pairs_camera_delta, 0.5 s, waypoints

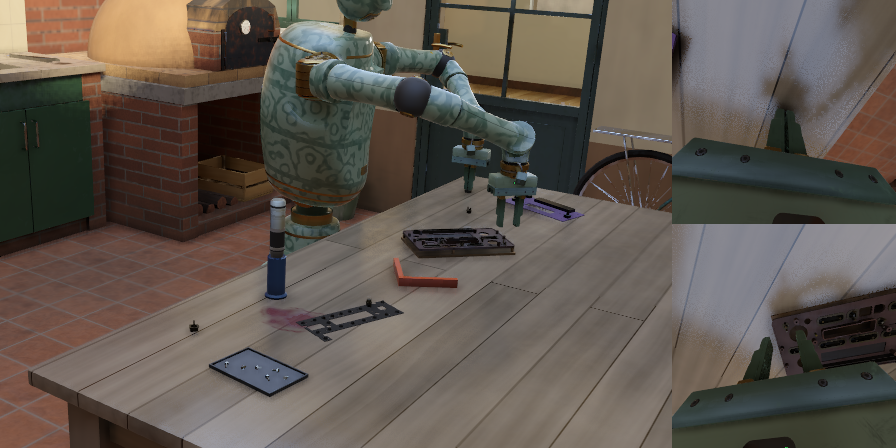R 429 -6 2085, -4 95 31, -97 3 -23, 34. L 419 -121 2639, -4 95 31, -90 -17 40, 2. Base. Camera 692, 5 -95 -30

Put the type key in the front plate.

R: rotation rx=+0.1 ry=+0.0 rz=+0.0 | L: position x=+1 y=-14 z=-4 rotation rx=+0.0 ry=+0.0 rz=-0.1 grip=+2
